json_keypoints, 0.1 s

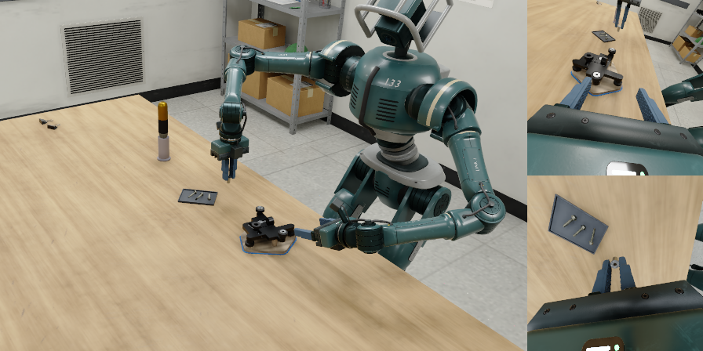R 475 -225 92, 0 0 -100, -100 0 0, 15. L 463 141 100, 0 -93 -37, -100 0 0, 80. Base. Camera 1401 1041 948, -57 -67 -48, -78 62 6
{"right": {"points": [474.5, -224.1, 212.3, 492.6, -224.5, 92.4, 457.5, -224.5, 92.2]}, "left": {"points": [462.6, 252.0, 144.7, 413.0, 140.4, 100.0, 513.4, 140.8, 100.1]}, "base": [0.0, 0.0, 0.000]}

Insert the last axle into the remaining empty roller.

{"right": {"points": [487.8, -174.1, 216.3, 503.2, -174.4, 96.4, 473.4, -174.4, 96.3]}, "left": {"points": [462.3, 251.7, 143.1, 412.3, 140.2, 98.4, 512.8, 140.6, 98.2]}, "base": [-0.1, -0.1, 0.000]}
